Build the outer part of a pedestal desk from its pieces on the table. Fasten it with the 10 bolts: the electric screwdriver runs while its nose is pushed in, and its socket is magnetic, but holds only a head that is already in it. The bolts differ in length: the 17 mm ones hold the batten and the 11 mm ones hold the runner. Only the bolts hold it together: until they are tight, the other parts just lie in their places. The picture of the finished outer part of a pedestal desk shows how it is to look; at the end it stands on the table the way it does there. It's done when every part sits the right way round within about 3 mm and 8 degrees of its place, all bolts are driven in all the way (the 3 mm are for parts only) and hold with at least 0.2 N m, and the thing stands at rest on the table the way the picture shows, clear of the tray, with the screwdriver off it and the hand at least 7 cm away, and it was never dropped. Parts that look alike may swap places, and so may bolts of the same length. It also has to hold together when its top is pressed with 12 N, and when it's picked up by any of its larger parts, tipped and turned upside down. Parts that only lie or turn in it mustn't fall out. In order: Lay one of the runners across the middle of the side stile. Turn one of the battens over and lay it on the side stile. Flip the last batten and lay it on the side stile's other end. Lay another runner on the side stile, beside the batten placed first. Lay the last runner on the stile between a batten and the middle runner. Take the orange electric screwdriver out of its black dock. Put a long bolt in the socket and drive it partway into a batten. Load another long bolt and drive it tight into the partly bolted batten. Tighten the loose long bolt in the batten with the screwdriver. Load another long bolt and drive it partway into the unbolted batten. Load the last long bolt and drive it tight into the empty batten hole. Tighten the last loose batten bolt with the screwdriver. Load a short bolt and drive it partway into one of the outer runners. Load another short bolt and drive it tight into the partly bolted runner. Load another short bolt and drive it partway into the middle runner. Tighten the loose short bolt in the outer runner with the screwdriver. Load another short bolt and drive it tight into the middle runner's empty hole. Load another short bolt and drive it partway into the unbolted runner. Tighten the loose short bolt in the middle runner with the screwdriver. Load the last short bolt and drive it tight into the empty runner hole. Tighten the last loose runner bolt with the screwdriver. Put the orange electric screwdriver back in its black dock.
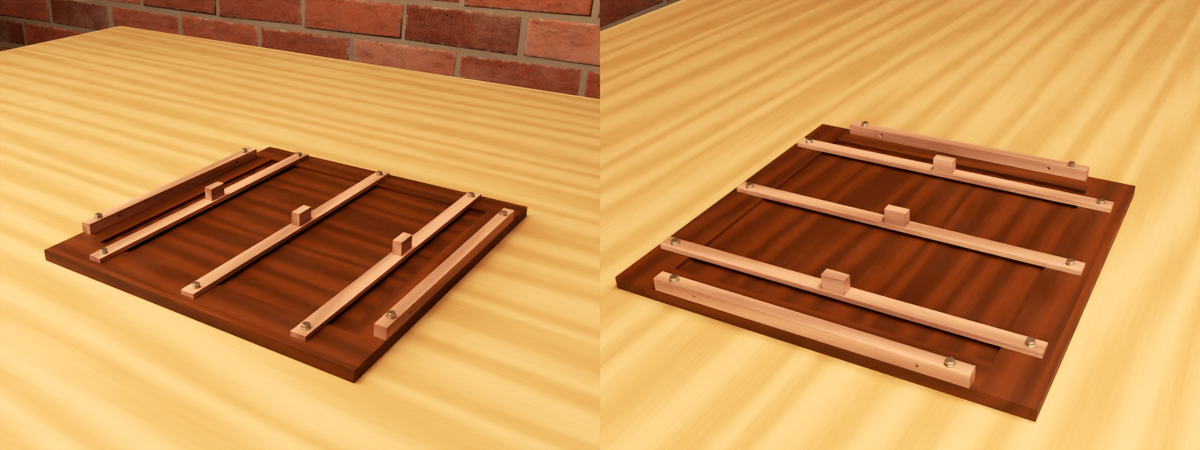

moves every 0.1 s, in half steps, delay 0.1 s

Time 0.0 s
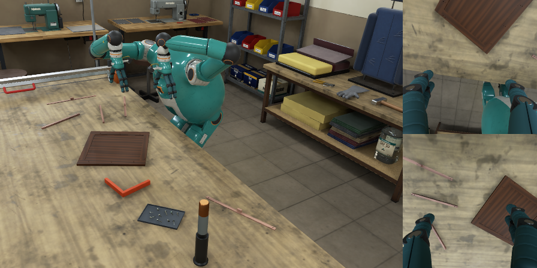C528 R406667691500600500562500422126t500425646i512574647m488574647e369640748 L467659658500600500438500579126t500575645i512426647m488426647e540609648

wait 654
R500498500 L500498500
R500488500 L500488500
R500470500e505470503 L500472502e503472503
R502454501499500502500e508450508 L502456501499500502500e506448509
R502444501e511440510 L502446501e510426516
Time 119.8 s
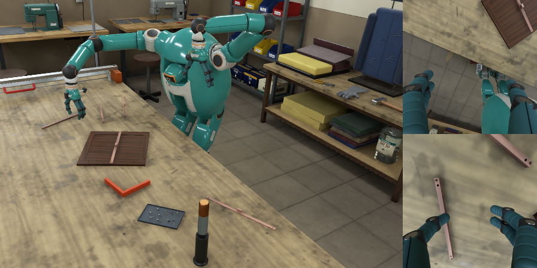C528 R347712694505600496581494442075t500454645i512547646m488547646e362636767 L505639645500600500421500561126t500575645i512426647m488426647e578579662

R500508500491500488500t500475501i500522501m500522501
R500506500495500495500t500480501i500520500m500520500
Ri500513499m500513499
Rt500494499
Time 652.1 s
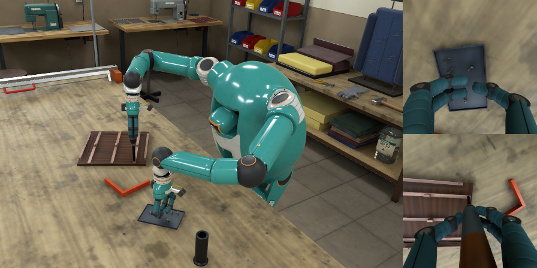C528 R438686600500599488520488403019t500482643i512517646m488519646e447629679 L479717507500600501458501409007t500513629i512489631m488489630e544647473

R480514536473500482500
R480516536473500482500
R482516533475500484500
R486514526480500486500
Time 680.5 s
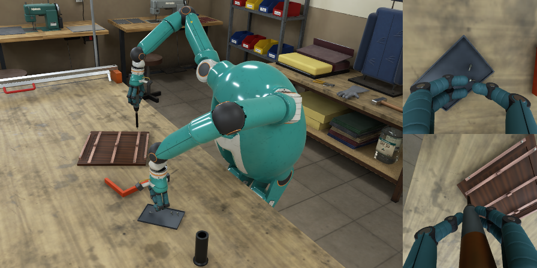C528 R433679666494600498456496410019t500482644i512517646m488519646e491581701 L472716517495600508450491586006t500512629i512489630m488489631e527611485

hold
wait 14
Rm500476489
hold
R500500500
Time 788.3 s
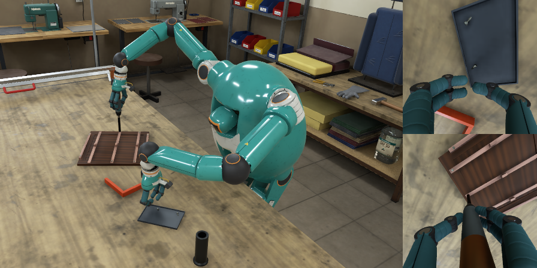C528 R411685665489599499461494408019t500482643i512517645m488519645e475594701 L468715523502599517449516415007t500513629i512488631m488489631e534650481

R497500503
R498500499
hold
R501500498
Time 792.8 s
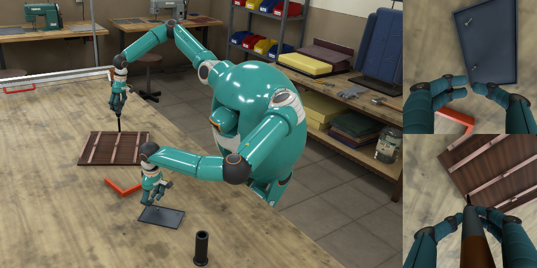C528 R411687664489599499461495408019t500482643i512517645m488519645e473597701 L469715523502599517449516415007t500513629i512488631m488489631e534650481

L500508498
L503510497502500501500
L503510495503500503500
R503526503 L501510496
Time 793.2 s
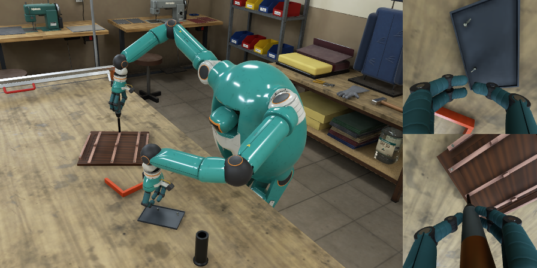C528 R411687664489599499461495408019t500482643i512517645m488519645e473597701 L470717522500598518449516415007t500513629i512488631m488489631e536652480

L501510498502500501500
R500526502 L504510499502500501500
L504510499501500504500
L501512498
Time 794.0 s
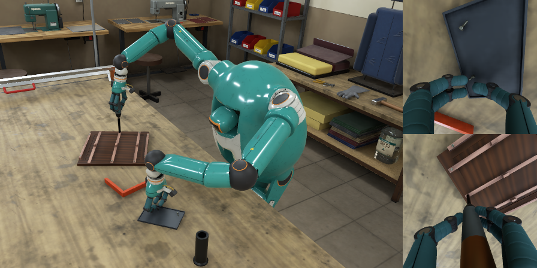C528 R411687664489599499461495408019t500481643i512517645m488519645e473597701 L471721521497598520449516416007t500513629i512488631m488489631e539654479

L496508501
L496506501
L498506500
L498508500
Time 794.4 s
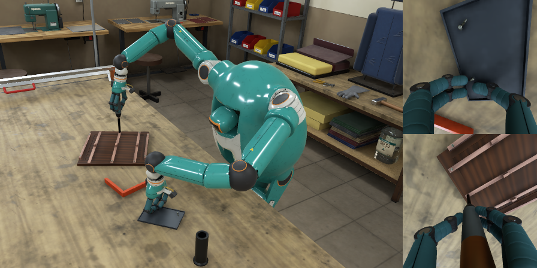C528 R411687665489599499461495408019t500482643i512517645m488519645e474597701 L471723522497598520449516416007t500513629i512489630m488489631e539655479

L498508500
R500526502 L498500500
hold
hold
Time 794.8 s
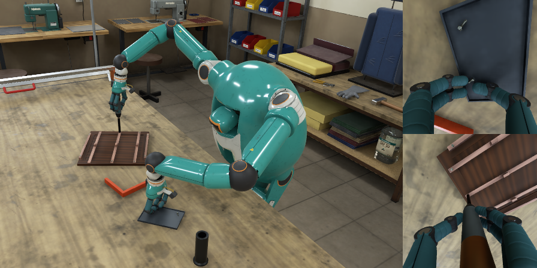C528 R411687664489599499461495408019t500482643i512517645m488519645e474597701 L471723521498598520449516416007t500513629i512489630m488489631e539655479

Li500499501
hold
hold
Li500499501
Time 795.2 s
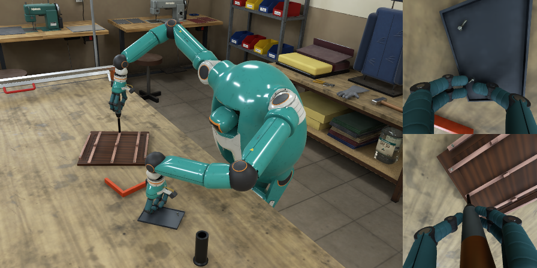C528 R411687665489599499461495408019t500482643i512517645m488519645e474597701 L471723521497598520449516416007t500513629i512489630m488489631e539655479

Lt500499500i500500501m500501500
Lt500495500i500504501m500505500
Li500505500
Lt500496500i500505500m500505500
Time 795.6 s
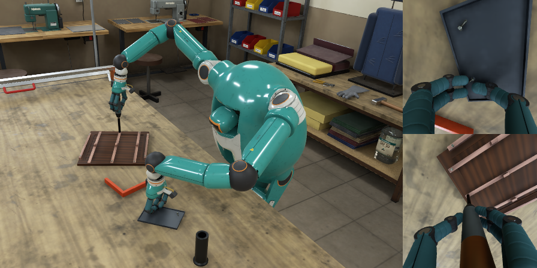C528 R411687665489599499461495408019t500482643i512517645m488519645e474597701 L471723521497598520449516416002t500510629i512491631m488491631e539655479

Lt500496500i500504500m500504500
Lt500499499i500501499m500502499
Lt500498498i500503498m500502498
Lt500496497i500504497m500503498
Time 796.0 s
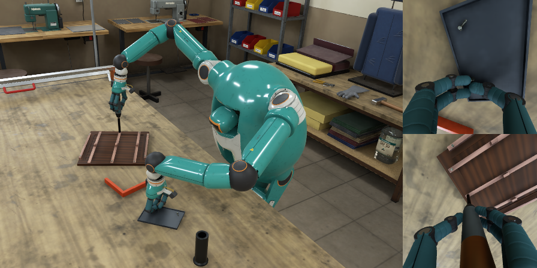C528 R411687665489599499461495408019t500482643i512517645m488519645e474597701 L471723521497598520449516416000t500507629i512493631m488495630e539655479

hold
L496500501i500505498
L496496499i500505497m500502499
L496490499i500506497
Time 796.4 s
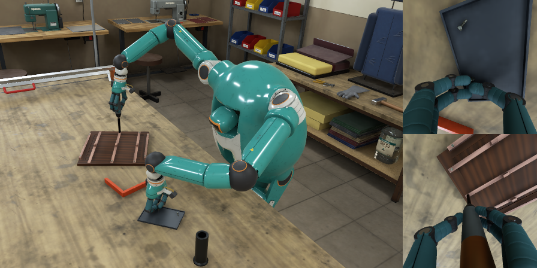C528 R411687665489599499461495408019t500482643i512517645m488519645e474597701 L471722521497598520449516416000t500506628i512496630m488497629e539654479

L498484500t500497498
L498478499t500498500i500501500m500501500
L497476495
L497482497
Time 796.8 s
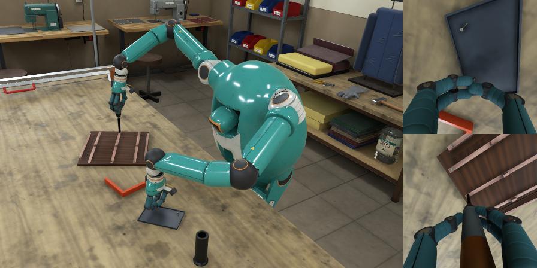C528 R411687665489599499461495408019t500482643i512517645m488519645e474597701 L471718521497598520449515415000t500506629i512496630m488497630e539653478

L498492500t500498499i500502499
Lm500502499
hold
hold
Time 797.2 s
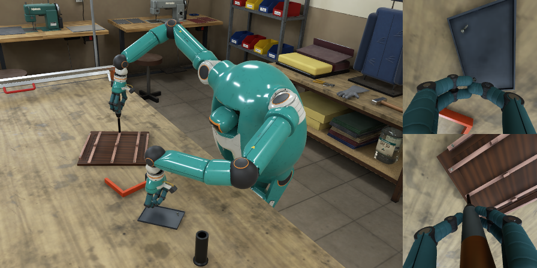C528 R411687665489599499461495408019t500482643i512517645m488519645e474597701 L471716520497598520449516416000t500505629i512496630m488496630e539651478

hold
hold
hold
hold
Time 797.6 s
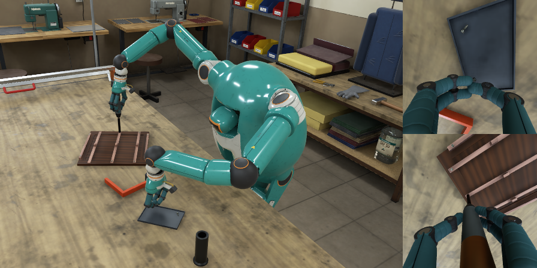C528 R411687665489599499461495408019t500482643i512517645m488519645e474597701 L471716520497598520449516416000t500505629i512496630m488496630e539651478

hold
hold
hold
hold
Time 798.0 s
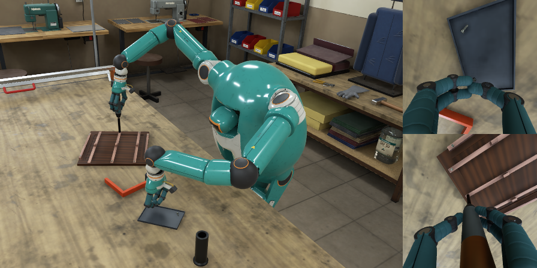C528 R411687665489599499461495408019t500482643i512517645m488519645e474597701 L471716520497598520449516416000t500505629i512496630m488496630e539651478

hold
hold
hold
hold
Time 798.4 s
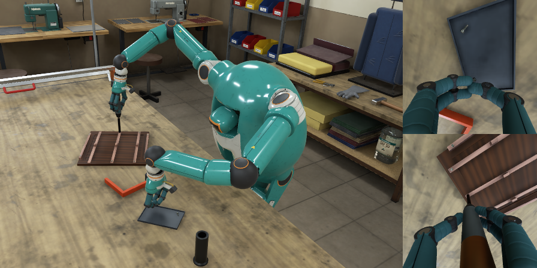C528 R411687665489599499461495408019t500482643i512517645m488519645e474597701 L471716520497598520449516416000t500505629i512496630m488496630e539651478

hold
hold
hold
hold
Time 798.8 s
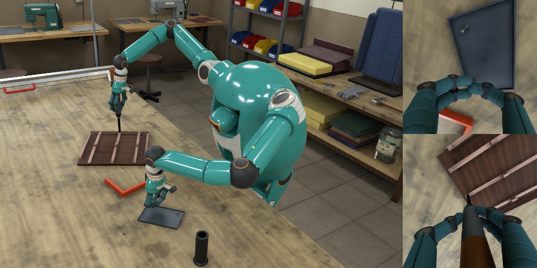C528 R411687665489599499461495408019t500482643i512517645m488519645e474597701 L471716520497598520449516416000t500505629i512496630m488496630e539651478

hold
hold
hold
hold
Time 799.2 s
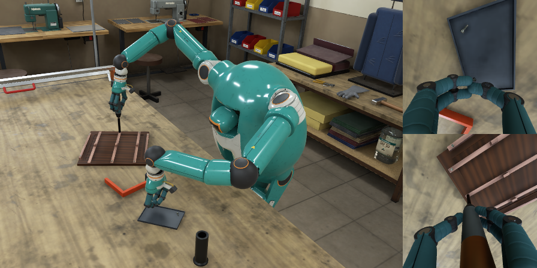C528 R411687665489599499461495408019t500482643i512517645m488519645e474597701 L471716520497598520449516416000t500505629i512496630m488496630e539651478

hold
hold
hold
hold
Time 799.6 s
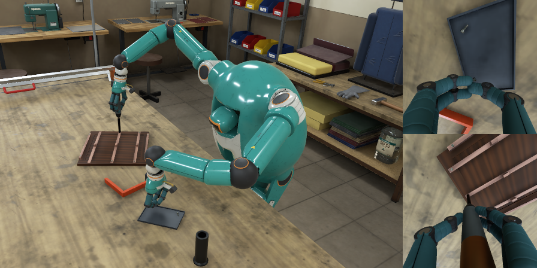C528 R411687665489599499461495408019t500482643i512517645m488519645e474597701 L471716520497598520449516416000t500505629i512496630m488496630e539651478

hold
hold
hold
hold
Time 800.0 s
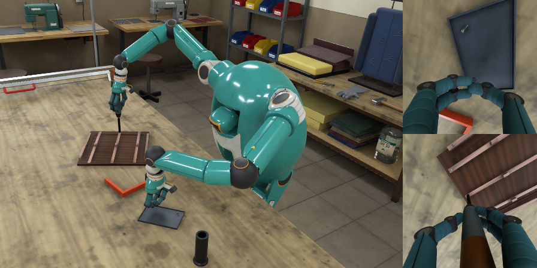C528 R411687665489599499461495408019t500482643i512517645m488519645e474597701 L471716520497598520449516416000t500505629i512496630m488496630e539651478

hold
hold
hold
hold
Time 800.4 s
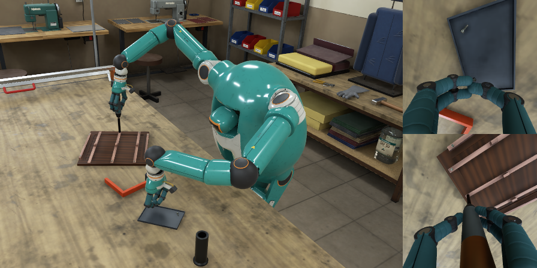C528 R411687665489599499461495408019t500482643i512517645m488519645e474597701 L471716520497598520449516416000t500505629i512496630m488496630e539651478

hold
hold
R500518502 L497502503496510501500
R500504502 L496502509490524500500
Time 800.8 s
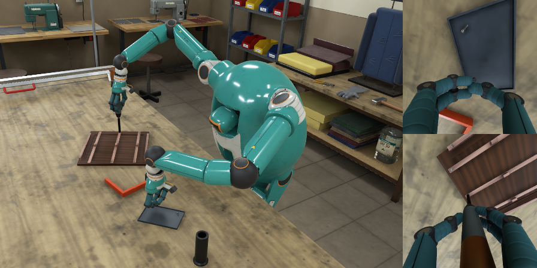C528 R411687665489599499461495408019t500482643i512517645m488519645e474597701 L471717521498598519446514417000t500505629i512496630m488496630e539651478

R497498511492500494500 L496500517480544503500
R487500522483500490500 L496496526469568508500
R483508531478500485500 L500496531462586514500
R482512535473500482500 L500494535462594520500
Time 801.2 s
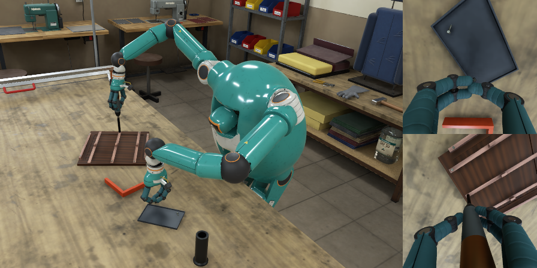C528 R409686667494599491460489409019t500482643i512517645m488519645e474597701 L470716524497600502418499443000t500505629i512496630m488496630e534649481

R480514536473500482500 L502494534464598528500
R480516534473500484500 L502496534469598533500
R483516531476500485500 L502498532474598537500e521484478
R485514524480500486500 L503500530482598542500
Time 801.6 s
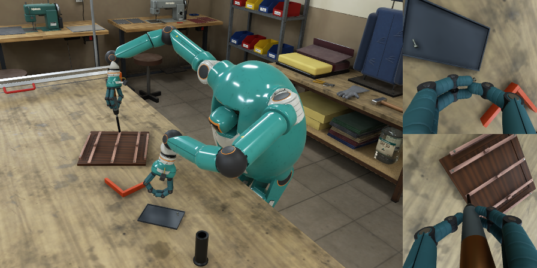C528 R405688675508595469458475413019t500482643i512517645m488519645e470608703 L470715532465593488409469526000t500505629i512496630m488496630e533643480

R492506516489500490500 L505500528490598544500
R496494509 L502502526497598544500i500502499e571494453
R499484504500500500500m500477490 L500500525504594542500t500497498m500503499e576500458
R500480502 L500500525512588538500i500503499e572512467
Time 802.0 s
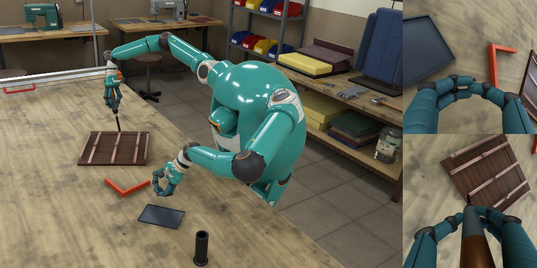C528 R403687677512592464456472415019t500482643i512517645m488519645e468612703 L470714540439576522463449578000t500505629i512496630m488497630e547643471

R501480498500498502500 L497500519515578535500e541496482
R507480486500496502500 L494500516517564529500
R511480477499496502500 L491498513516552521500m500502499
R512482472499496502500 L492498508515546517500e419420533
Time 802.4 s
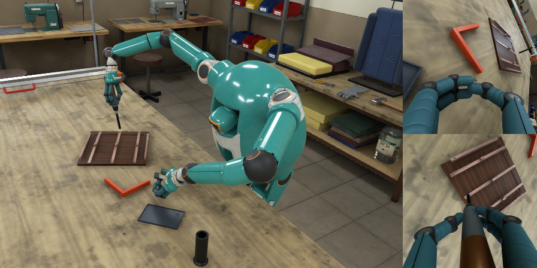C528 R405683674511592464459471414019t500482643i512517645m488519645e470608703 L469713545445559560517438577000t500505629i512497630m488497630e546635470

R518482458497492505500 L493498506515542517500
R534486432494486508500 L495500505514538513500
R544488413492482510500 L501500506508528508500i500501499
R545490408492480510500
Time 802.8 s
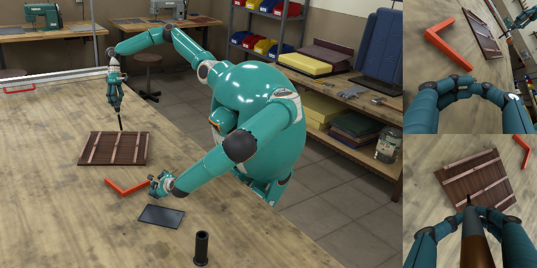C528 R411680661510592461469466411019t500482643i512517645m488519645e473600702 L468713546459548578543435563000t500505629i512498630m488497630e534627477

R543490407492480510500
R541490407492480510500
R543488409490480509500
R547488408490480509500
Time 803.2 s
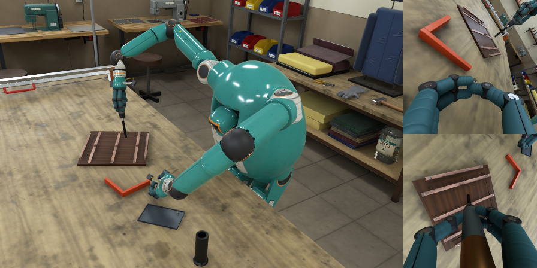C528 R421678640509590457485459410019t500482643i512517645m488519645e474597702 L469713547459547578543435562000t500505629i512497630m488497630e534627477

R549488407490480509500
R547490408489480507500
R545490406489480507500
R547490406487480507500
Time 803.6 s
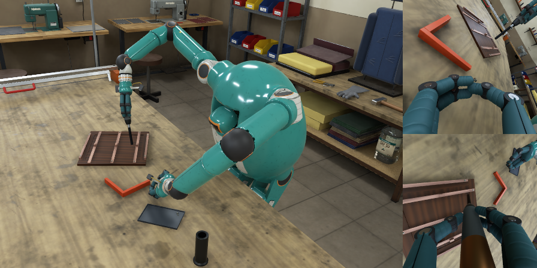C528 R432676620510587452502452412019t500482643i512517645m488519645e471602702 L469713547459547578543435562000t500505629i512497630m488497630e534627477

R547488406487480507500
R543490407487480507500
R543490409487480507500
R546488410489480505500
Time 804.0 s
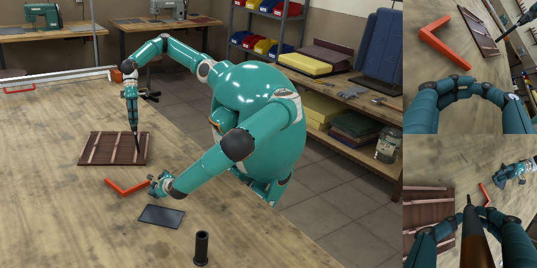C528 R442674599513583446518445419019t500482643i512517645m488519645e462618699 L469713547459548578543435562000t500505629i512497630m488497630e534627477

R548490410489480505500
R545498408487480505500e453562444
R541504416486482503500
R537508427490486502500
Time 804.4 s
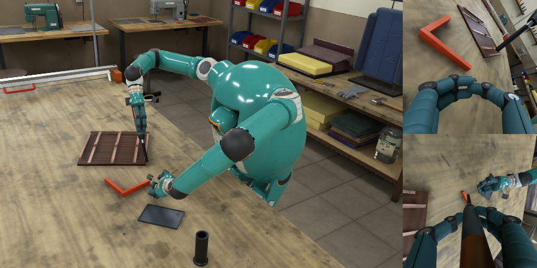C528 R451673579519579441531439428019t500482643i512517645m488519645e452633687 L469713546459547578543435562000t500505629i512497630m488497630e534627477

R533518442494490501500
R525528459
R516530471498498500500
R508522482
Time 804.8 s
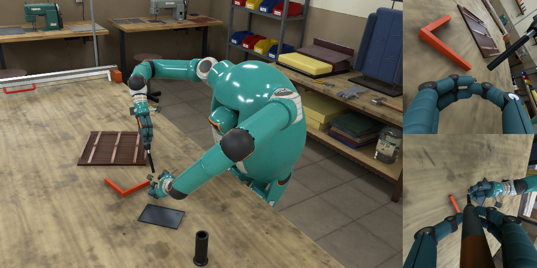C528 R457679569521577440535437431019t500482643i512517645m488519645e448641678 L469713547459547578543435562000t500505629i512497630m488497630e534627477

R503510489
hold
hold
R500500502
L500500500
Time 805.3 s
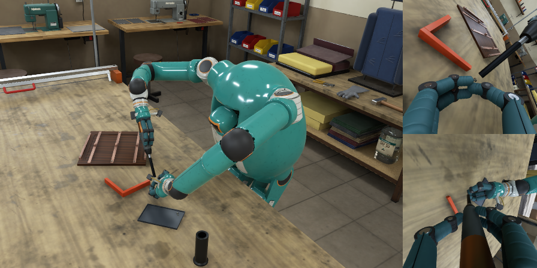C528 R458680567521577440535437431019t500482643i512517645m488519645e447643677 L469713547459547578543435562000t500505629i512497630m488497630e534627477

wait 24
Rt500526487
hold
hold
hold
hold
R500500494
R501504487
R501504489
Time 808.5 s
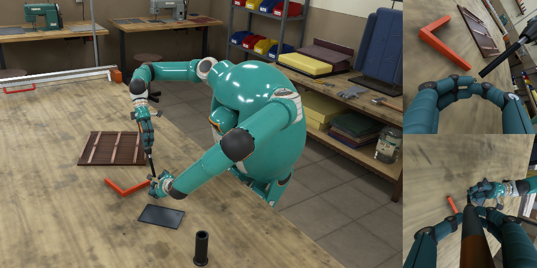C528 R458680567521577440535437431019t500482643i512517645m488519645e447643676 L469713547459547578543435562000t500505629i512497630m488497630e534627477

R502504493
R501504498
R501504498500502500500
R500504500501506498500
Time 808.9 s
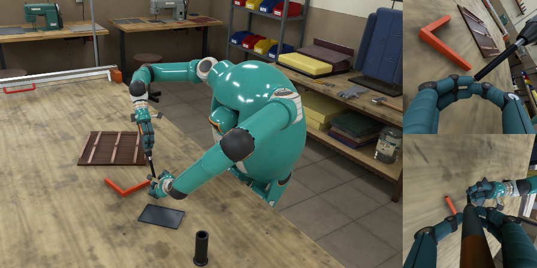C528 R458681565521577440536437431019t500482643i512517645m488519645e447644674 L469713547459547578543435562000t500505629i512497630m488497630e534627477

R500502500503510495500
R500498498505518488500 Lt500496498i500503498m500504498
R501496496510528481500
R503496495513536476500
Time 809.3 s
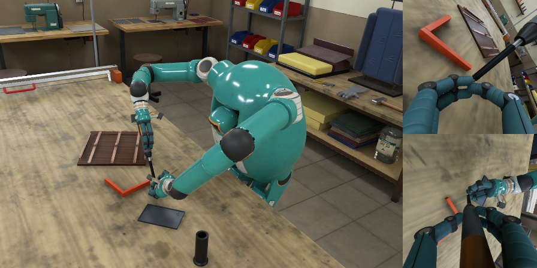C528 R458682565520578440527437427019t500482643i512517645m488519645e447645674 L469713546459547578543435562000t500505629i512497630m488497630e534627477

R505496497512538474500 Lt500498499i500502499m500502499
R506498499514540474500
R505500503514540474500
R501502504508526484500
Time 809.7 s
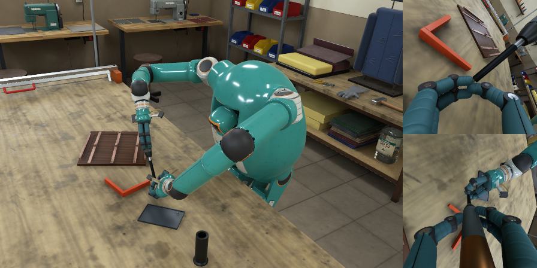C528 R459681564518580443493443418019t500482643i512517645m488519645e445644672 L469713546459547578543435562000t500504629i512497630m488497630e534627477

R497502503501504498500
R496502499495482512500
R497500497489466521500
R501498498486460526500
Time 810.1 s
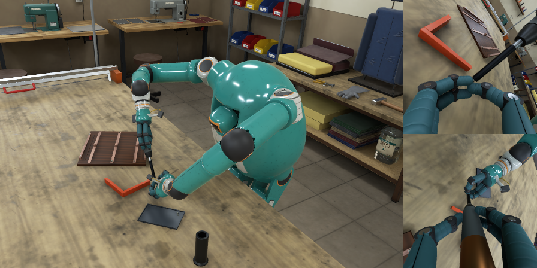C528 R458682565518580443490444418019t500481643i512517645m488519645e446644672 L469713546459547578543435562000t500504629i512496630m488497630e534627477

R502498500486458528500
R500498502486458526500
R500500502486460526500e502498510
R499500502486460526500
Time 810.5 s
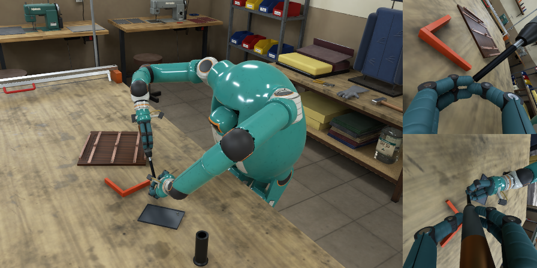C528 R458682565520578441527437427019t500481643i512517645m488519645e446645674 L469713547459547578543435562000t500504629i512497630m488497630e534627477

R498500500486460526500
R496500499486460526500
R498500499486460526500
R500498498486460526500 L500500500
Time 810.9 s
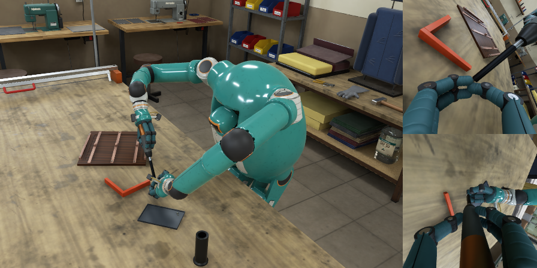C528 R458682565523576439559439447019t500482643i512517645m488519645e447646675 L469713546459547578543435562000t500504629i512497630m488497630e534627477

R500498498486460526500
R500500500486460526500
R500500502486458526500
R498500500486458526500
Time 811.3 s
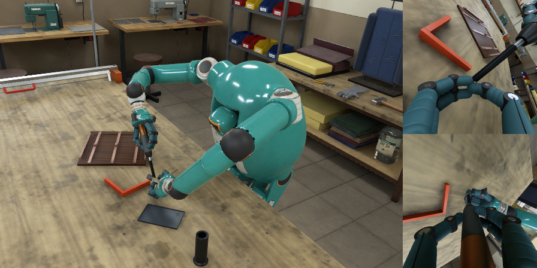C528 R458682565527574439583449475019t500482643i512517645m488519645e447648675 L469713546459547578543435562000t500504629i512497630m488497630e534627477

R498500499488462526500
R500500498492476516500
hold
hold
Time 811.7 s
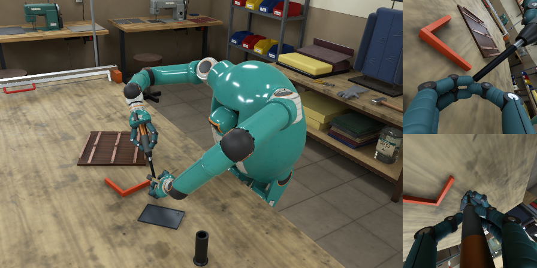C528 R458682565530574440592461498019t500482643i512517645m488519645e447649674 L469713546459547578543435562000t500504629i512497630m488497630e534627477

R500498500500500500500
hold
hold
hold
